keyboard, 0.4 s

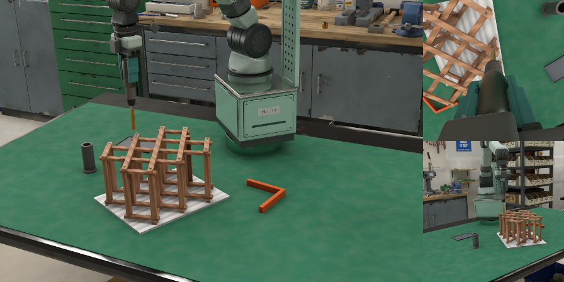R -257 536 1735, -1 100 -1, -61 0 79, 34. Camera 896, -1 40 92, 100 3 0

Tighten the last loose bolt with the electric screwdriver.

> d6 f7 w4 x34
